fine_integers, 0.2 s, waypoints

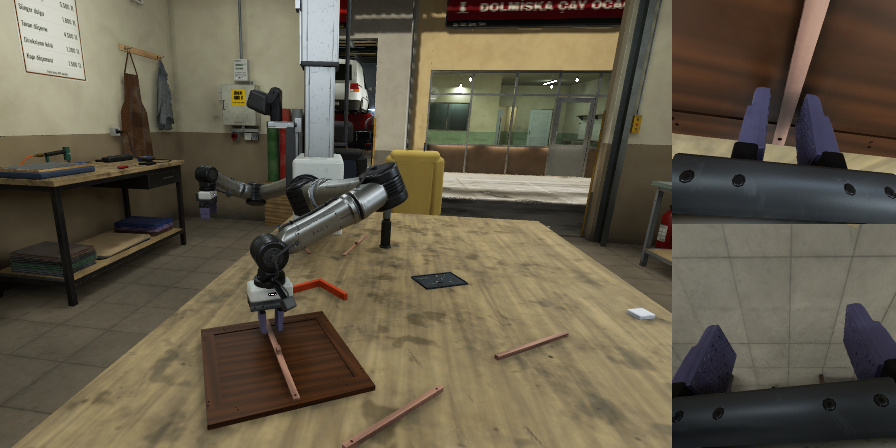R 491 -197 841, 0 0 -100, 0 100 0, 94. L 89 674 787, 0 0 -100, 94 34 0, 25. Base. Camera -39 1477 1235, -2 -97 -25, -100 1 2
49103,-19745,84130,20,-31390,38,9400,8930,67429,78706,-18084,-25689,12,2539,0,0,0

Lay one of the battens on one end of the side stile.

49106,-19720,84093,20,-31390,37,9400,9218,67474,81128,-17933,-25746,23,2539,26,-3,-5
